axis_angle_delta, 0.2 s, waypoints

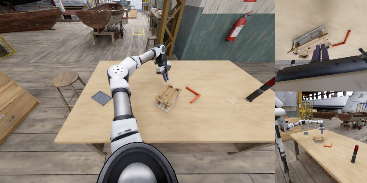R 810 -224 145, -26 -37 -89, 64 -76 13, 6. Base. Head 0 46. Camera 250 0 591, 69 0 -72, 0 -100 0

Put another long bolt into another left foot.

position: 0.3 -3.0 -1.2; rotation: 0.30 0.80 0.52 7.7; gripper: 0.0
base: 0.0 0.0 0.0
